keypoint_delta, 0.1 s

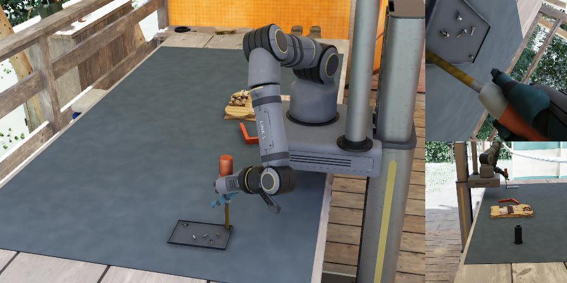R 3 714 1158, -8 40 91, -99 8 -12, 0, tips 57 79 65, 17 26 68, 4 21 56. Base. Camera 831, -2 46 89, 100 4 0

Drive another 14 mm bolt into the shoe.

R501499501500499500500499500t497501502i501499493m501503495 B500500500
